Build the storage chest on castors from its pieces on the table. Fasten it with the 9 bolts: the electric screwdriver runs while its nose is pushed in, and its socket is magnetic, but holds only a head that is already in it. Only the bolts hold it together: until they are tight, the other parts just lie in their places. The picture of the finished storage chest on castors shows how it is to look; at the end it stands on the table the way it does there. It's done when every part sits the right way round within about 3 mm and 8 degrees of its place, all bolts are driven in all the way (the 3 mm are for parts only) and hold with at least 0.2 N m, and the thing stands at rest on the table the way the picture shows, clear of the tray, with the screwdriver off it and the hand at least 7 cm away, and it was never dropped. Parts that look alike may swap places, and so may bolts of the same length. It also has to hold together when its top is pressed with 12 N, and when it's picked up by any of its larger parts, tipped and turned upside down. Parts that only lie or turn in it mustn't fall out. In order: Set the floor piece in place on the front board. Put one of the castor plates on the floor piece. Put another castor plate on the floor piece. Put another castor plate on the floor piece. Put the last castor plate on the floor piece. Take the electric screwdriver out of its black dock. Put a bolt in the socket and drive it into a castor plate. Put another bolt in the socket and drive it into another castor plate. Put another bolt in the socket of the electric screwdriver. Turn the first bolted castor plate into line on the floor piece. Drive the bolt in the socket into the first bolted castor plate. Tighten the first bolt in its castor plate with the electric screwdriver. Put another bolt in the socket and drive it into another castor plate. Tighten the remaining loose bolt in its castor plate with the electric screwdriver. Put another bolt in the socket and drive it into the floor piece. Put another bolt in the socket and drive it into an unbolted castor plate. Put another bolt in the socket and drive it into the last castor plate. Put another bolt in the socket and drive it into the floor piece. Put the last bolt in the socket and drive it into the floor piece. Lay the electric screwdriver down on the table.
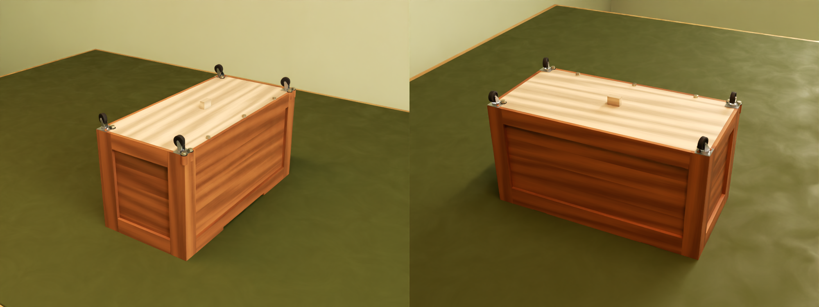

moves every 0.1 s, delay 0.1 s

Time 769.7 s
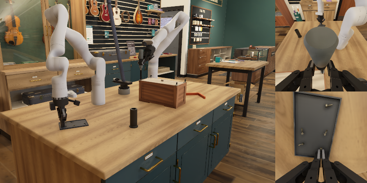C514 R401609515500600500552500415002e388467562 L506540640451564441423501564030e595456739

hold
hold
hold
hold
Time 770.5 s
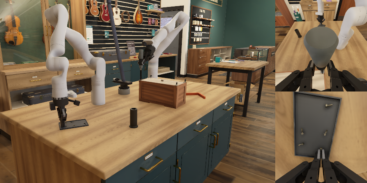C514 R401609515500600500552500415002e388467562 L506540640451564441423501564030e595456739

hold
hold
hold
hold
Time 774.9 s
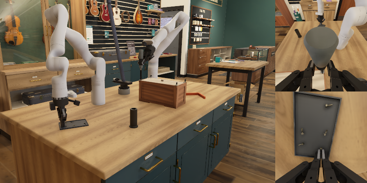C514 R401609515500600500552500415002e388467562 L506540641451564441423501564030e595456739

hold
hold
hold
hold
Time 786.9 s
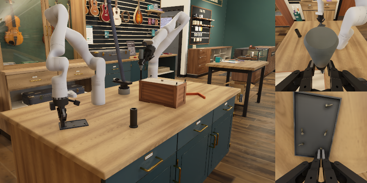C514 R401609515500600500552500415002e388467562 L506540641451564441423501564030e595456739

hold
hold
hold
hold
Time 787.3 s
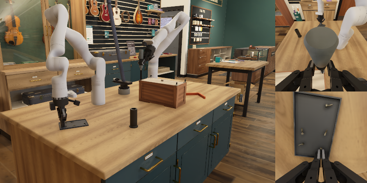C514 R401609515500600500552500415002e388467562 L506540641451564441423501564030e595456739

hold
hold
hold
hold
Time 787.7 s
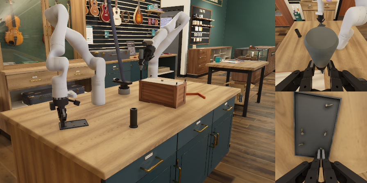C514 R401609515500600500552500415002e388467562 L506540641451564441423501564030e595456739

hold
hold
hold
hold
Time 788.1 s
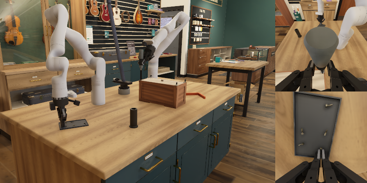C514 R401609515500600500552500415002e388467562 L506540641451564441423501564030e595456739

hold
hold
hold
hold
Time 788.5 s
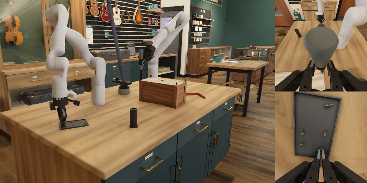C514 R401609515500600500552500415002e388467562 L506540641451564441423501564030e595456739

hold
hold
hold
hold
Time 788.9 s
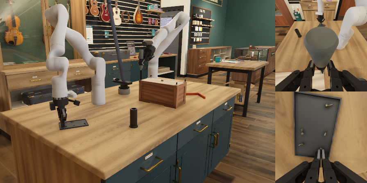C514 R401609515500600500552500415002e388467562 L506540641451564441423501564030e595456739

hold
hold
hold
hold
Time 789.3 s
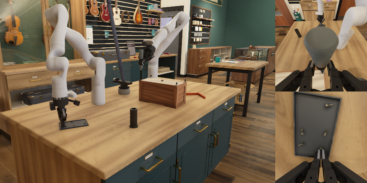C514 R401609515500600500552500415002e388467562 L506540641451564441423501564030e595456739

hold
hold
hold
hold
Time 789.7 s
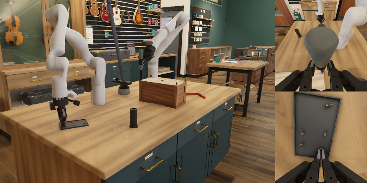C514 R401609515500600500552500415002e388467562 L506540641451564441423501564030e595456739

hold
hold
hold
hold
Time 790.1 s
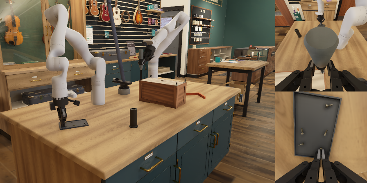C514 R401609515500600500552500415002e388467562 L506540641451564441423501564030e595456739

hold
hold
hold
hold
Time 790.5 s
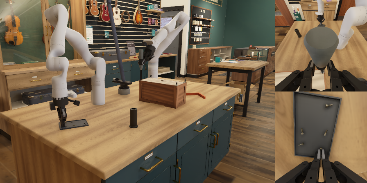C514 R401609515500600500552500415002e388467562 L506540641451564441423501564030e595456739

hold
hold
hold
hold
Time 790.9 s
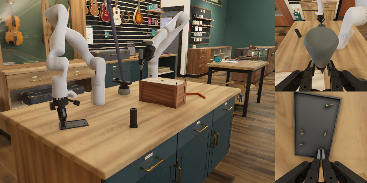C514 R401609515500600500552500415002e388467562 L506540641451564441423501564030e595456739

hold
hold
hold
hold
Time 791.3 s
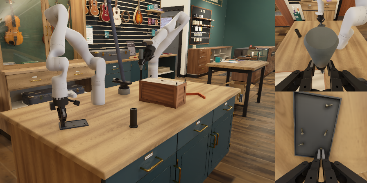C514 R401609515500600500552500415002e388467562 L506540641451564441423501564030e595456739

hold
L500501500
hold
hold
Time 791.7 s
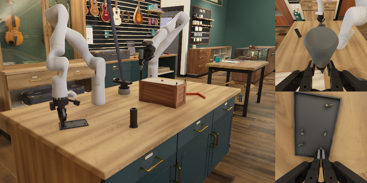C514 R401609515500600500552500415002e388467562 L506540640451564441423501564030e596457739

hold
hold
hold
hold
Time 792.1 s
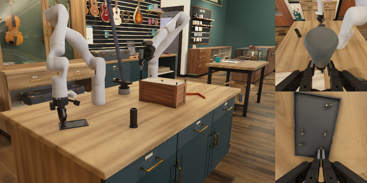C514 R401609515500600500552500415002e388467562 L506540640451564441423501564030e596456739

hold
hold
hold
L500502501
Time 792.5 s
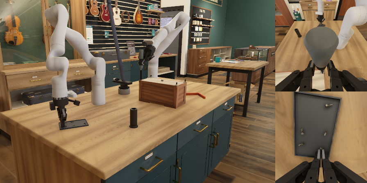C514 R401609515500600500552500415002e388467562 L506540640451564441423501564030e596456739

hold
L500503500
hold
hold
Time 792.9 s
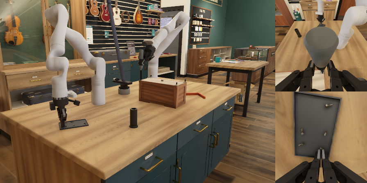C514 R401609515500600500552500415002e388467562 L506541640451564441423501564030e595456738

hold
hold
L500502500
L500503500
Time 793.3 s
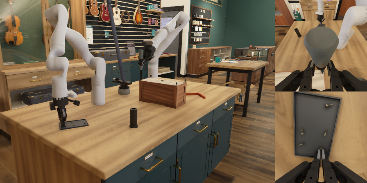C514 R401609515500600500552500415002e388467562 L506541640451564441423501564030e595456738

hold
hold
L501502500
hold
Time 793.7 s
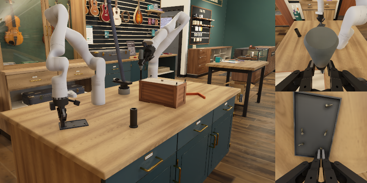C514 R401609515500600500552500415002e388467562 L506541640451565441423501564030e595456738

L501503500
hold
hold
L500502500
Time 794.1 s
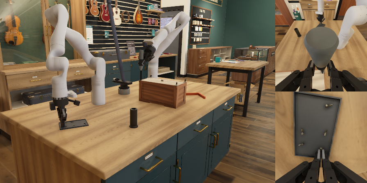C514 R401609515500600500552500415002e388467562 L506541640451565441423500564030e596457738

hold
L500502500
hold
hold
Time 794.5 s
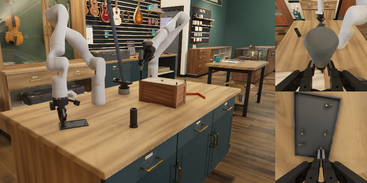C514 R401609515500600500552500415002e388467562 L506541640451565441423500564030e595456738

hold
hold
hold
hold
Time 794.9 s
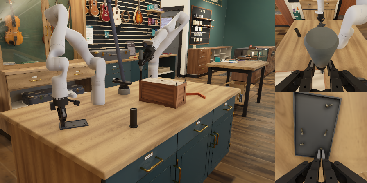C514 R401609515500600500552500415002e388467562 L506541640451565441423501564030e595456738

hold
hold
hold
hold
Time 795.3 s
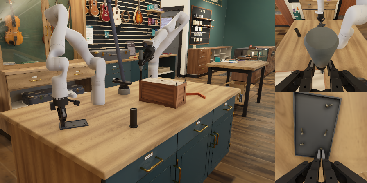C514 R401609515500600500552500415002e388467562 L506541640451565441423500564030e595456738

L501501500
L501500500
L500500500
hold
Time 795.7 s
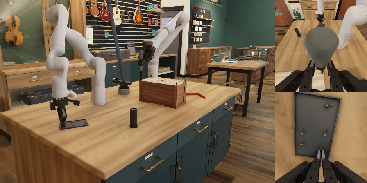C514 R401609515500600500552500415002e388467562 L506541640451564441423501564030e595456738

hold
hold
hold
hold
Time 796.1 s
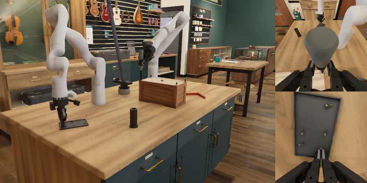C514 R401609515500600500552500415002e388467562 L506541640451565441423501564030e595456738

hold
hold
hold
hold
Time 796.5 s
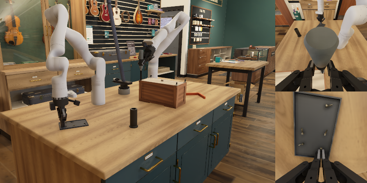C514 R401609515500600500552500415002e388467562 L506541640451565441423501564030e595456738

hold
hold
hold
hold
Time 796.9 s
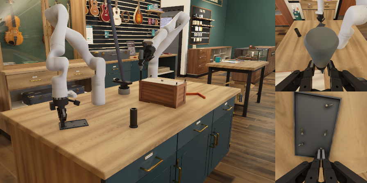C514 R401609515500600500552500415002e388467562 L506541640451565441423501564030e595456738

hold
hold
hold
hold
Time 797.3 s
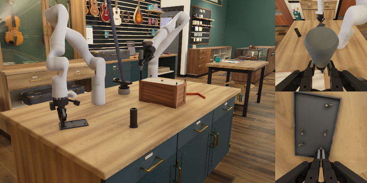C514 R401609515500600500552500415002e388467562 L506541640451565441423501564030e595456738

hold
hold
hold
hold
